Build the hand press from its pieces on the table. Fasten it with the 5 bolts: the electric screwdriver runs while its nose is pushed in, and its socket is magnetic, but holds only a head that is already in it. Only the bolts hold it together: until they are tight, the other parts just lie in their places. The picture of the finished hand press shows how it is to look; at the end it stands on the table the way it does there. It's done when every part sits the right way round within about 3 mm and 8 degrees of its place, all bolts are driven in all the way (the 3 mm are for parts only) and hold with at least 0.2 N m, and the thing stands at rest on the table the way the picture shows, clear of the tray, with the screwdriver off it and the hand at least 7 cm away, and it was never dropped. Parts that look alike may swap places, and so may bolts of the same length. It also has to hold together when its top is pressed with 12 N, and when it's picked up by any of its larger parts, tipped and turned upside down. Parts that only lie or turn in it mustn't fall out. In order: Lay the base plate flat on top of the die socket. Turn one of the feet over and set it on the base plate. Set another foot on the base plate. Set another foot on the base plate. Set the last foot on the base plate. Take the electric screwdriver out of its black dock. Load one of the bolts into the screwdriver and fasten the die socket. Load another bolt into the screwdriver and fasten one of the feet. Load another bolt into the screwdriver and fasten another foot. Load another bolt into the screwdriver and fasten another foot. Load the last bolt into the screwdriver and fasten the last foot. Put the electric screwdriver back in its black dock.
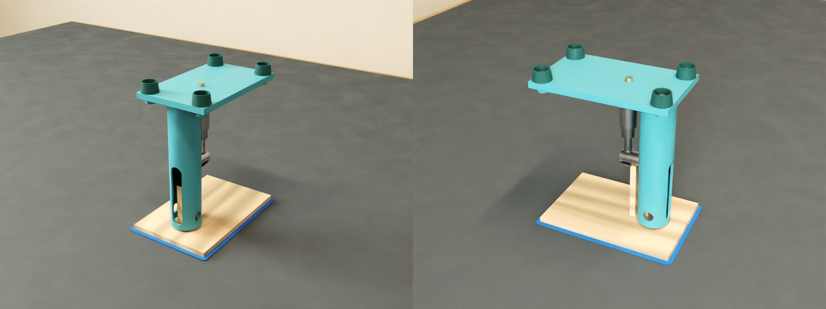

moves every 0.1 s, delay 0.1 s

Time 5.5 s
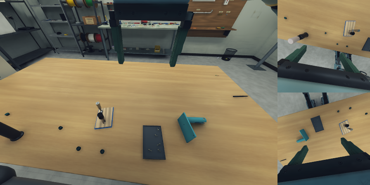C544 R506526298499600500401499511110e572506277 L395535296500600500599500489110e366501228

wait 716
R500499500 L500499500
R500494500 L500494500
R500487499e500487497 L500487499e500488499
R500479498501500500500e500478496 L500480499501500500500e499480498
R500473499e500472496 L500474499e499473498
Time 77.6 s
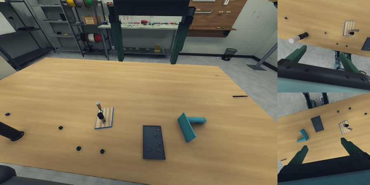C544 R506524298499600500401499511110e572504276 L395533296500600500599500489110e367499228

R500471500e499470496 L500471499e500468498
R500468500e499467495 L500468500e500464498
R500467499e499465495 L500467500e498462498
R500469499e500467497 L500469500e496461498
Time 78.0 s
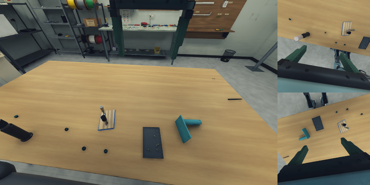C544 R507522301499600501401499511110e571501276 L395531299500600501599500489110e369496230

R499473500e500471498 L500473500e495462498
R500480501e501476500 L500479501e493466499
R500488502e502484502 L500487501e491474501
R500496503499500500500 L500496502499500500500e491484503
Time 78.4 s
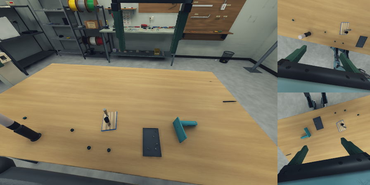C544 R507522305499600501401499511110e571503278 L396531304500600501599500489110e371496233

R500501502e501499504 L500501502
L500502501e496498502
hold
hold
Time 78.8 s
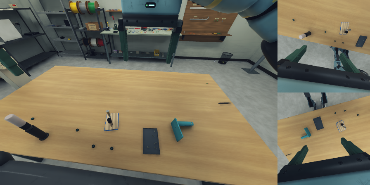C544 R508530310499600500401499511110e572511283 L396539308500600500599500489110e369501238

hold
hold
hold
hold
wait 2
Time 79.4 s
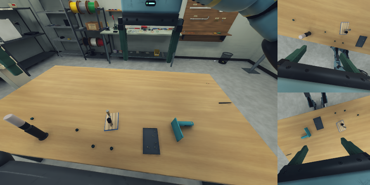C544 R508529310499600500401499511110e571510283 L396538308500600500599500489110e369501238

R500500500
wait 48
R500501500500500500478
R502504500501500500500e505499499
R505509500502500500460e511498498
R508516500502499501471e519499497
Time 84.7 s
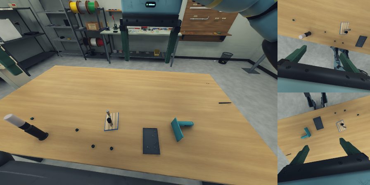C544 R508531310499600501401499511087e574509282 L396538308500600500599500489110e369501238

R512523499503499501464e525500495
R517532499505499501500e532500493
R520538499506499502480
R522539498507499502500e537515495
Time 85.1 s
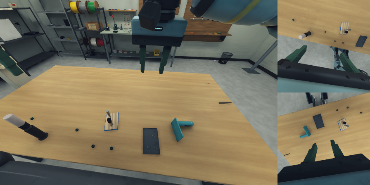C544 R514543310498600507400497509038e587511280 L396538308500600500599500489110e369500237

R525547497506499502500
R525544498507498502500
R525544499507498502500
R526545498507498502500e534524489
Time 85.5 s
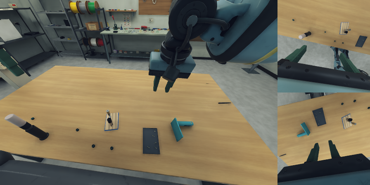C544 R525562309495598518400493507032e603523278 L396539308500600500599500489110e369501238

R526546498507499502500 Le501502500
R526545498507499502500e531527485
R524541499508498502500
R525550497506498501500
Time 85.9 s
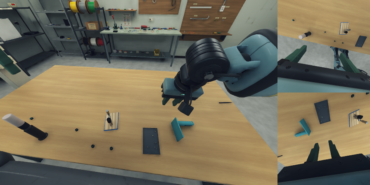C544 R536581308491595528401490504032e617533271 L396538308500600501599500489110e369501238

R524545498507499502500
R524545498507499502500
R524545498507498502500
R525544498508498502500e522524473
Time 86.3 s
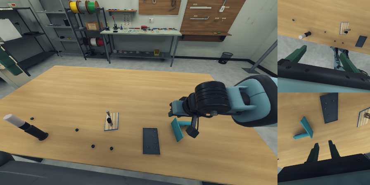C544 R546602307488592538401487500032e628546261 L396538308500600500599500489110e369501238

R526543498508499502500
R525540499507499502500
R523536499506499501500
R518531498505499501500
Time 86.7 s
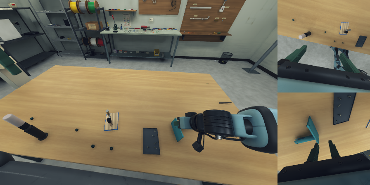C544 R557619306484587547401484497032e635555249 L396537307500600500599500489110e369500237

R513524499504499501500
R509516500503499501500
R507509500
R503504500
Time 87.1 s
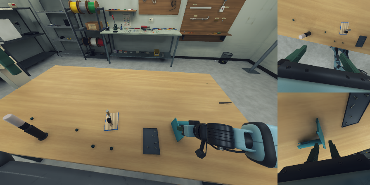C544 R563629305482584551402483494032e638559243 L396538307500600500599500489110e369500237

hold
hold
hold
hold
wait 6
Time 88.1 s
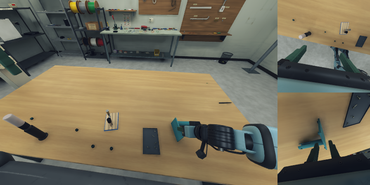C544 R563629305483584552402483494032e638559243 L396538307500600500599500489110e369500237

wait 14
R500501500
R499503501
R498506502
R498510505
R498514507
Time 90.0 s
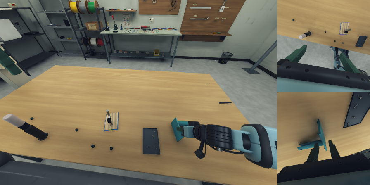C544 R563632307483584552402483494032e637560245 L396538307500600500599500489110e369500237

R497517509
R497518510e492507510
R496515509
R497511507
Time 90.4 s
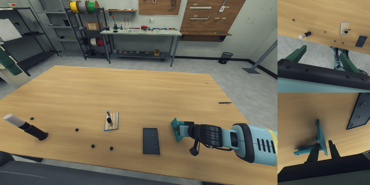C544 R561639311483584552402483494032e634564249 L396538308500600500599500489110e369500237

R499508504
R499504502
R500501501
hold
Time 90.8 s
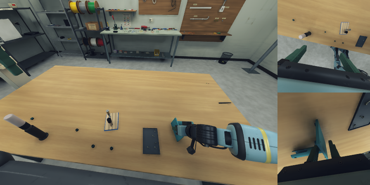C544 R561642312483584551402483494032e633565250 L396538308500600500599500489110e369501238

hold
R500500500501500500468
hold
hold
hold
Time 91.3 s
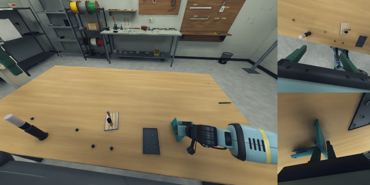C544 R561642312483583552402483494006e633565250 L396538308500600500599500489110e369501238

hold
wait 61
R500498500
R500496500
R500492499499500500500
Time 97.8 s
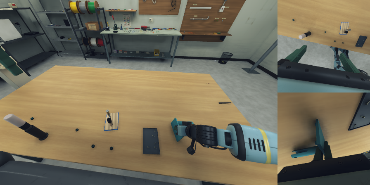C544 R561642312483584552402483494006e633565250 L396538308500600500599500489110e369501237

R499488498497500500500
R498487497494501500500
R498486495491501500500
R497487492486501501500
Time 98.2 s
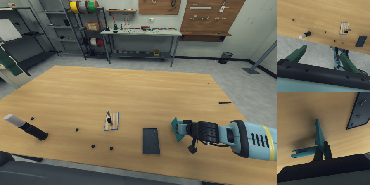C544 R560638311483587546402483496006e633561251 L396538308500600500599500489110e369501237

R495491490482501501500
R494496488479501501500e491487517
R495498486476502501500
R495498485475502501500
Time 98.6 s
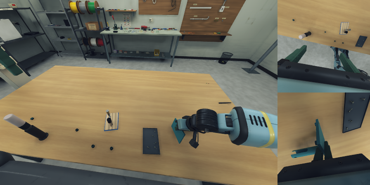C544 R558635306482596520402481503006e629556258 L396538308500600500599500489110e369500237

R494497486475502501500
R494497485475502501500
R494497486475502501500
R494496486475502501500
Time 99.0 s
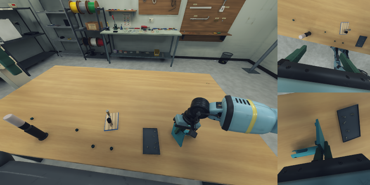C544 R556634300480596483403482513006e623556265 L396538308500600500599500489110e369500237

R494495486475501502500e482506516
R494495486475501502500
R494495487475502501500
R494496487475502501500
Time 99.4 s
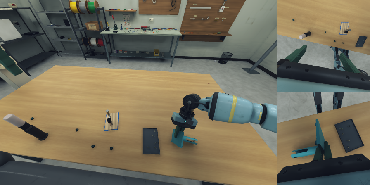C544 R553633294477583449403486521006e616560271 L396538308500600500599500489110e369500237

R494495488477502501500
R495497489480501501500
R496500492483501501500
R497503495487501500500
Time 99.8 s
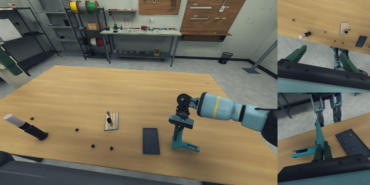C544 R551632289474561426404492527006e608567275 L396538308500600500599500489110e369500237

R499505496492500500500
R500504497496500500500
R500504499498500500500
R500502500
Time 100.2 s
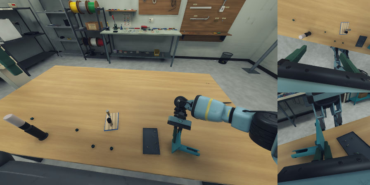C544 R550634288473553420404495529006e605570275 L396538308500600500599500489110e369500237

hold
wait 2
R500499500499500500500
hold
hold
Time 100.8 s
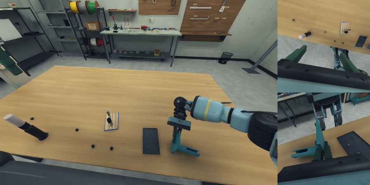C544 R550635288473553419404495528006e605571276 L396538308500600500599500489110e369500237

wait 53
R500499500
R501501500
R501504500e498499502
R501505499499500499500
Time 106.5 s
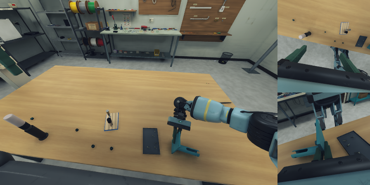C544 R551636288473553419404495529006e605571276 L396538308500600500599500489110e369500237

R501504500
R501503500
hold
R500500500500500500526
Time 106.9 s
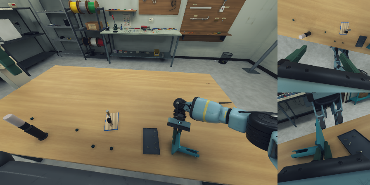C544 R551637287474553419404496528006e604571276 L396538308500600500599500489110e369500237

R500501500
hold
hold
hold
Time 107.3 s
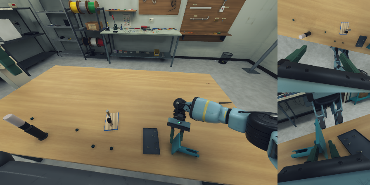C544 R551638287474553419404496528032e604571276 L396538308500600500599500489110e369500237

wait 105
R500499501
R501497504
R502494508
R503491512
